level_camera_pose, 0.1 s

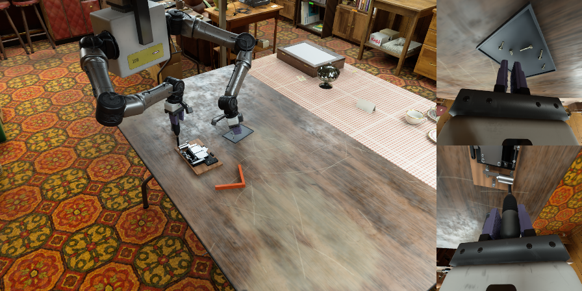R -212 889 1341, -1 100 1, -60 0 -80, 32. L 77 1044 1456, 29 96 -2, 6 0 100, 10. Base. Camera 1083, -1 62 79, 100 2 0
R447722585499600501440500420032 L519761614529596498506500600010 B500500500

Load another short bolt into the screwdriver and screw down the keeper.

R447722585499600500440500420000
